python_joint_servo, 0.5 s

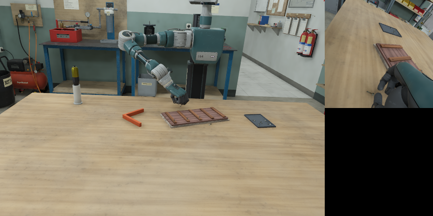R joints 91 73 -117 117 112 -33 -38, 402 -161 13, -12 13 -98, 43 90 7, 0, tips 18 36 106, 18 58 108, 7 43 74, -10 41 66, -21 39 59. Torso joints 596. Base. Camera 1688 -298 527, -92 3 -38, 1 100 4
arm.servo_j([1.587, 1.266, -2.049, 2.045, 1.954, -0.580, -0.661])
arm.gripper.move(0.000)
arm.move_thumb(0.018, 0.036, 0.106)
arm.move_index(0.018, 0.058, 0.108)
arm.move_middle(0.007, 0.043, 0.074)
arm.move_ring(-0.010, 0.041, 0.066)
arm.move_little(-0.021, 0.039, 0.059)
torso.move(0.596)
base.move(0.000, 0.000, 0.000)

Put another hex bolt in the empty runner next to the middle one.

arm.servo_j([1.583, 1.263, -2.059, 2.058, 1.928, -0.573, -0.644])
arm.move_index(0.018, 0.057, 0.108)
arm.move_middle(0.007, 0.043, 0.073)
arm.move_ring(-0.010, 0.041, 0.065)
